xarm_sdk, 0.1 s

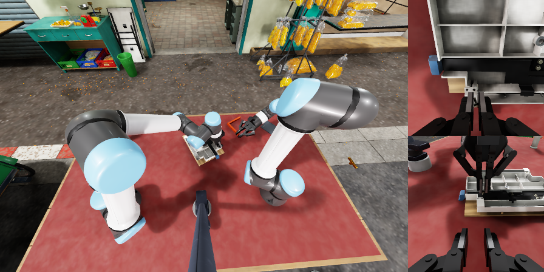R 416 -278 111, -36 80 -47, 91 41 0, 20. L 363 -118 83, 8 -15 -98, 90 43 0, 6. Camera -89 -5 852, 56 -4 -83, -6 -100 0
right.set_servo_cartesian([415.7, -277.6, 110.7, 179.9, -61.8, 114.5])
right.set_gripper_position(201)
left.set_servo_cartesian([363.0, -117.9, 82.5, 179.8, 9.9, 115.2])
left.set_gripper_position(56)

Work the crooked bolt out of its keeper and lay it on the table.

right.set_servo_cartesian([415.5, -277.7, 110.7, 179.9, -61.8, 114.5])
left.set_servo_cartesian([363.0, -117.9, 84.5, 179.8, 9.9, 115.2])
left.set_gripper_position(32)
